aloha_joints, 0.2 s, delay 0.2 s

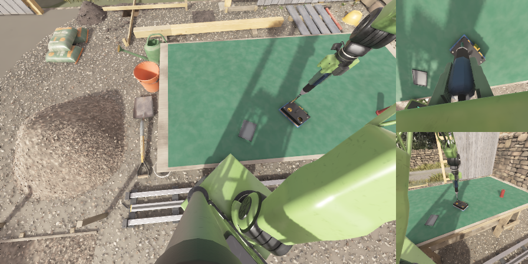R joints -15 27 118 1 35 143, 698 171 203, 1 1 -100, 78 -62 0, 32. Torso joints 578. Base. Camera -21 235 713, 25 26 -93, 72 -69 0
[-0.260, 0.469, 2.055, 0.016, 0.608, 2.492, 0.31, 0.578, 0.000, 0.000, 0.000]

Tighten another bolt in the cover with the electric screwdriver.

[-0.260, 0.479, 2.059, 0.016, 0.595, 2.491, 0.00, 0.578, 0.000, 0.000, 0.000]
